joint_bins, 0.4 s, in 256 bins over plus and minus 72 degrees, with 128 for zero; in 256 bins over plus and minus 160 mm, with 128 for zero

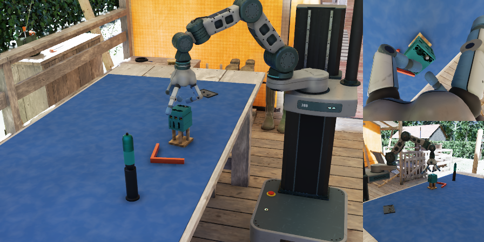R joints 52 2 30 89 0 61 -133, 418 -476 167, 0 0 -100, 18 98 0, 16, tips 0 -17 127, 124 0 138, 0 17 128, -124 0 138. Torso joints 572. Base. Camera 1994 88 823, -86 -32 -40, -33 94 -3

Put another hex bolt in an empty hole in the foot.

128 128 125 125 128 133 128 12 128 132 125 125 128 130 128 122 124 130 128 130 128 128 128 128
